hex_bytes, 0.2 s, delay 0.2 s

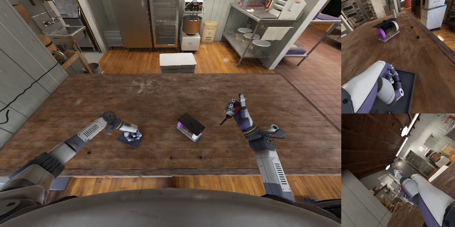R 237 380 336, -95 -21 22, 28 -28 92, 0, tips 66 95 80, 22 46 79, 5 37 68, -11 36 66, -29 46 73. L -235 701 323, 10 93 -36, -96 -1 -29, 0, tips 18 -38 105, 19 -56 106, 7 -43 72, -10 -41 63, -21 -40 57. Base. Head 0 52. Camera 699, 0 79 61, 100 0 0

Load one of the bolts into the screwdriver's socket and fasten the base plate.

800800800800800800FFF8008008008008008008008008008008008008008008007F97FC814800800800FFF7F57F380A8028137F98007FF7EA8018007ED80C7F37F5800800800800800
